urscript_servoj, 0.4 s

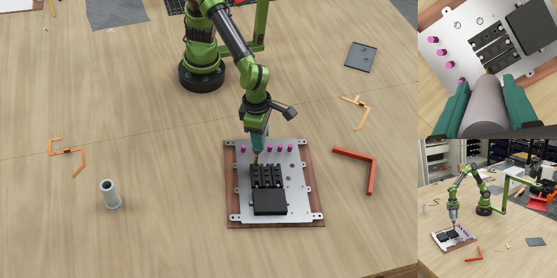R joints 29 25 42 97 -29 67 119, 442 59 171, 10 15 -98, 83 -56 0, 39. Camera 1047 -240 1033, -59 15 -79, 24 97 0
servoj([0.5059, 0.4287, 0.7323, 1.6871, -0.5000, 1.1772, 2.0834])
rq_move(149)

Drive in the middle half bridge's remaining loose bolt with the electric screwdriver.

servoj([0.5205, 0.4138, 0.7662, 1.6200, -0.5336, 1.2812, 2.0561])
rq_move(173)
